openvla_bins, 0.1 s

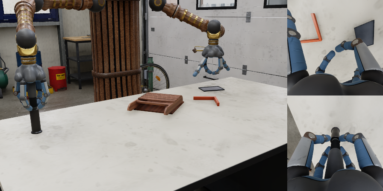R -476 40 1301, 1 96 27, 98 5 -19, 44, tips 0 -33 178, 31 0 179, 0 30 178, -30 0 179. L 416 -130 1829, 2 96 27, -56 -21 80, 7, tips 0 14 163, 143 0 160, 0 -13 163, -143 0 160. Base. Camera 1266, -2 -96 -27

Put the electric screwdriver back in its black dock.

128 128 128 128 128 128 96 128 125 128 130 128 128 128 131 128 125 128 128 128 128 128 128 128 128 10 128 128 128 128 128 128 128 128 128 128 128 128 128 128 128
